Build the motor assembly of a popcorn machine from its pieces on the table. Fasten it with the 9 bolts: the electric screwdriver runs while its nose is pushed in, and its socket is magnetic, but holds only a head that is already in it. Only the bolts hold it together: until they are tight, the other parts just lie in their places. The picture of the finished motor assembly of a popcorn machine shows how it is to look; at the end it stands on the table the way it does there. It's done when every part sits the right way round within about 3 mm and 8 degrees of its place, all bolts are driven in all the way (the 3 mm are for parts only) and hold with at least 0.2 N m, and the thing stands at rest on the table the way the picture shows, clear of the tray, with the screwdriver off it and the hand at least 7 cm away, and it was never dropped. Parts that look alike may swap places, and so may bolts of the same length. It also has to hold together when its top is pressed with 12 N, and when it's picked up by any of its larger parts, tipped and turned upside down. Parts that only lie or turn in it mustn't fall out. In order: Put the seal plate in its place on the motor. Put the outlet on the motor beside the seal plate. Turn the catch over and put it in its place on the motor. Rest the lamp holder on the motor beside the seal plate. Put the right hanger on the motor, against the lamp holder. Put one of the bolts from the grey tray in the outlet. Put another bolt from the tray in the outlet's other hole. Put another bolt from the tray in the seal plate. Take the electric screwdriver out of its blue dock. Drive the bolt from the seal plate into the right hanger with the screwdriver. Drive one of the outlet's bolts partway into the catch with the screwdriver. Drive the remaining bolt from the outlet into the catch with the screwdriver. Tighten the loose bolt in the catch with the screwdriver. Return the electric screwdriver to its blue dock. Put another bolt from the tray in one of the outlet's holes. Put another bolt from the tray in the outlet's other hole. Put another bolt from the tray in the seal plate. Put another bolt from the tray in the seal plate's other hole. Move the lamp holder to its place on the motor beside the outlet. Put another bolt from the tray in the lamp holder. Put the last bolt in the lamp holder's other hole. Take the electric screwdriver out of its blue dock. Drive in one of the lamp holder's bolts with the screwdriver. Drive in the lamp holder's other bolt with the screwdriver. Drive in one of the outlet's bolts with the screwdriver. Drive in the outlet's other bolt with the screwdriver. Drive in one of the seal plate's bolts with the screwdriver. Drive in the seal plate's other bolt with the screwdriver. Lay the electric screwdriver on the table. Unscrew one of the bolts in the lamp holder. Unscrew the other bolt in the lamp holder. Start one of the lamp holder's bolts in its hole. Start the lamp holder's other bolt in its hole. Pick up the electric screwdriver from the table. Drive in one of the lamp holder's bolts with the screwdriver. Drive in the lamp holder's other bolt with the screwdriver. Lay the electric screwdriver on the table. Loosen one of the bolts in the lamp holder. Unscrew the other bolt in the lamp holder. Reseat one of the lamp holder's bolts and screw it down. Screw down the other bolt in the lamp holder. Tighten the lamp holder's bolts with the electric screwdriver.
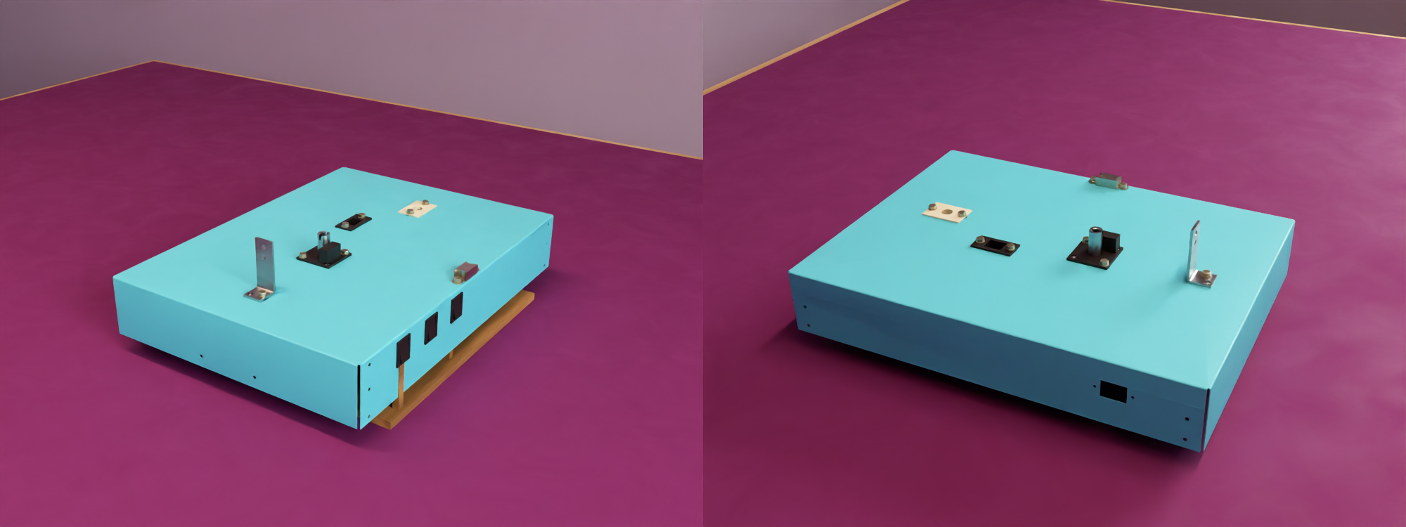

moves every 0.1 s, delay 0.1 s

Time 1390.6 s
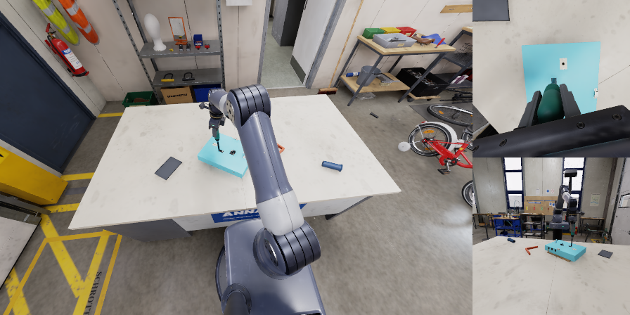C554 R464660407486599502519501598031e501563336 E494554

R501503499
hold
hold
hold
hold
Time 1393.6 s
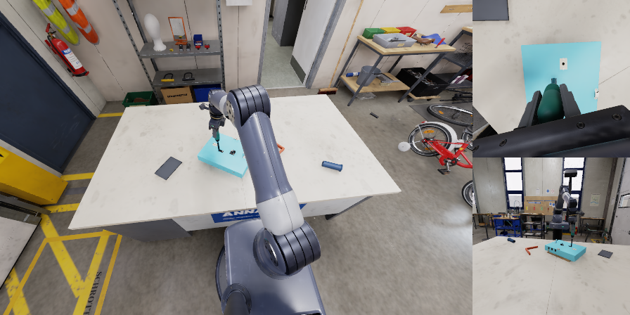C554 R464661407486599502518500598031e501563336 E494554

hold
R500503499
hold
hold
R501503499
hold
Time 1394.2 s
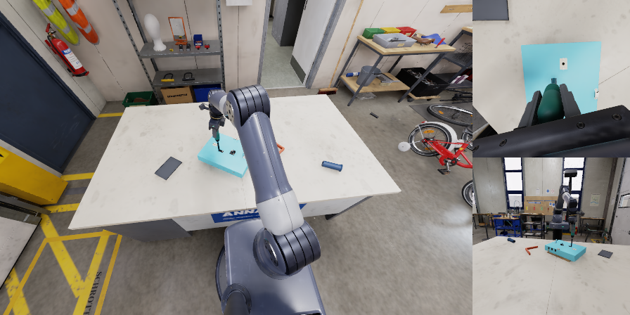C554 R464661407486599502519500598031e501563336 E494554

hold
hold
hold
hold
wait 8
R500499499
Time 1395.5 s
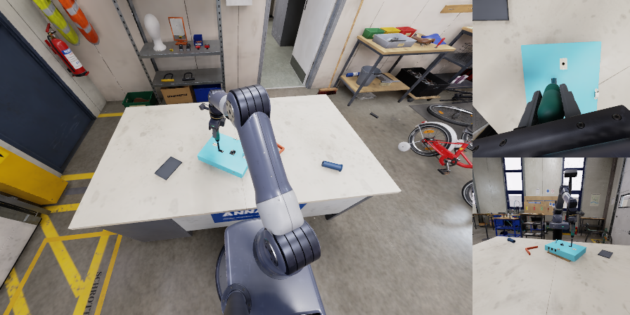C554 R464661407486599502519500598031e501563336 E494554

R500495499
R500490499
R501484499
R504479497
R508483495
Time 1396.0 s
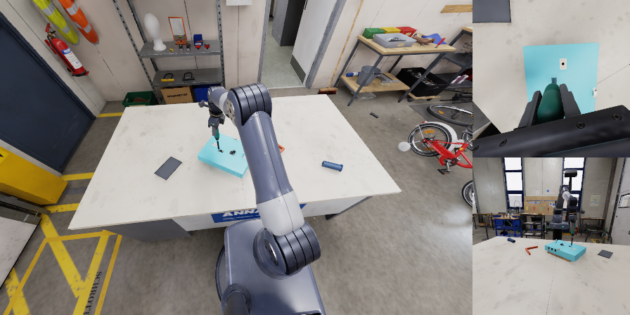C554 R464655406486599502519500598031e502560334 E494554

R506490496
R503496498
hold
hold
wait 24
R501496499500499500500
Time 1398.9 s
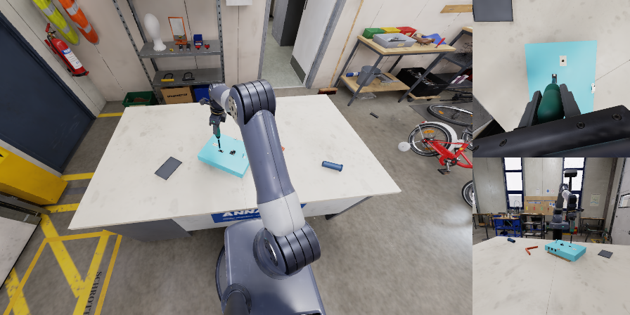C554 R466653406486599502519500598031e503558333 E494554

R502489499500498500500
R503484498500494500500
R506488497500485500500
R509495496500478500500
R509499495500476500500
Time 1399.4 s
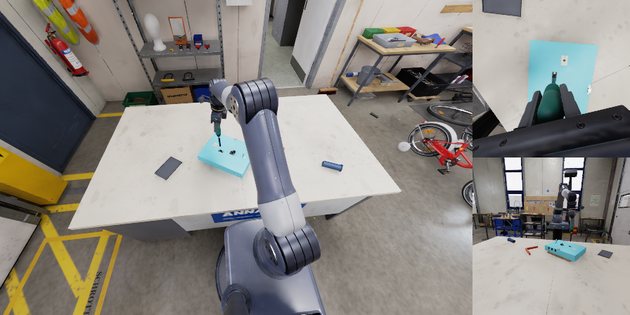C554 R467648405486599500502500600031e504557332 E494554

R508501495500476500500
R508503496500475500500
R508505497500477500500
R507508496500483500500
R504508497500489500500
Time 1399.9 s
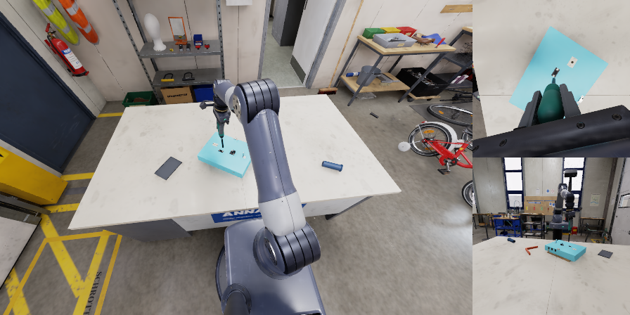C554 R471651403487599493456500590031e506559334 E494554

R502504498
R501500499500499500500
hold
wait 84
R500500499500501500500
R499502499500502501500
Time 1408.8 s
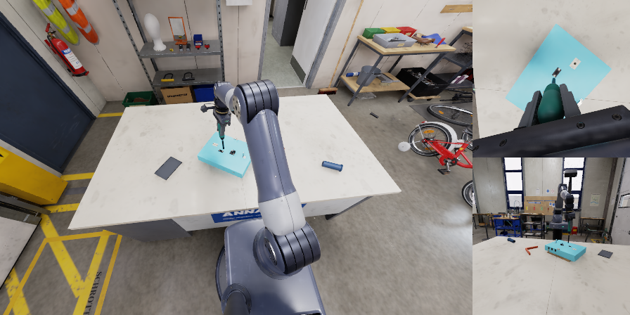C554 R472653403487599493453501588031e505559335 E494554

R499504500500503501500
R499504500500503500500
R499503499500503500500
R499502499500503500500
R500503500
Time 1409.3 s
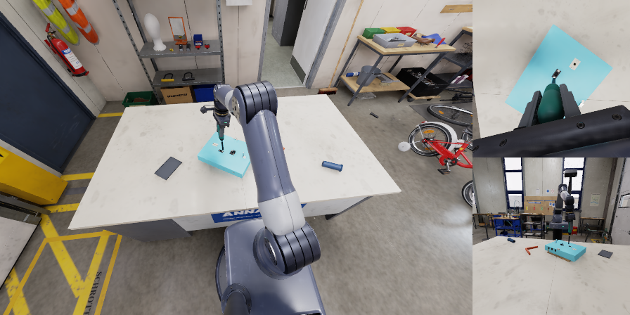C554 R471656403487599493458501591031e505560335 E494554

R500504500
R500502499
R501500499
hold
hold
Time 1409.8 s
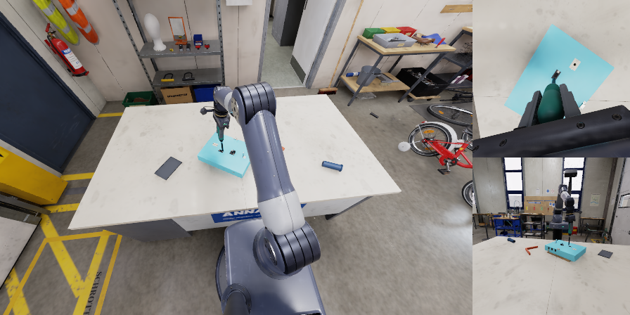C554 R470658403487599493458501591031e505561336 E494554

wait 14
R500499499
hold
R500499498
hold
R501499499
R501499500
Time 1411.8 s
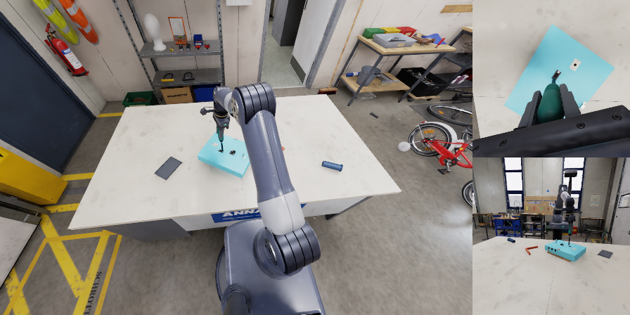C554 R470658403487599493458501591031e504561336 E494554

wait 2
R501499499
hold
R500499499
R501499499
R501499498
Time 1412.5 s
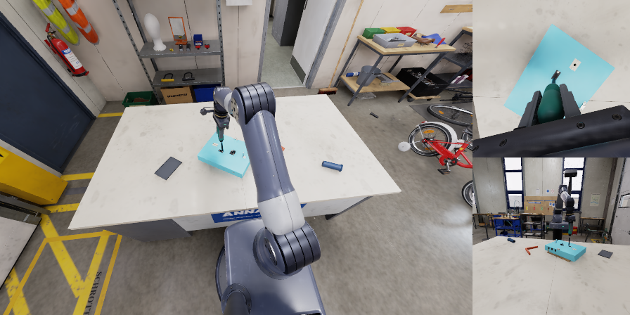C554 R470658403487599493458501591031e504562336 E494554

hold
R501499499
hold
hold
hold
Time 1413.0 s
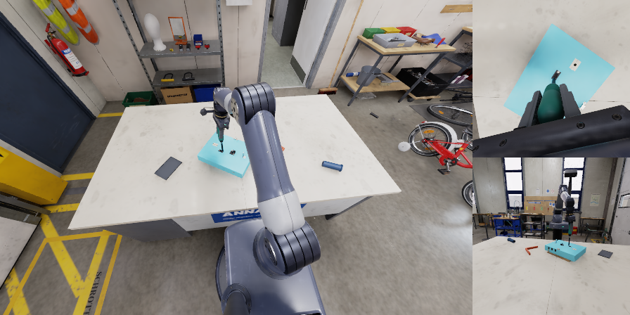C554 R470659403487599493458501591031e504562336 E494554

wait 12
R501499499
hold
R501500499
hold
R501499499
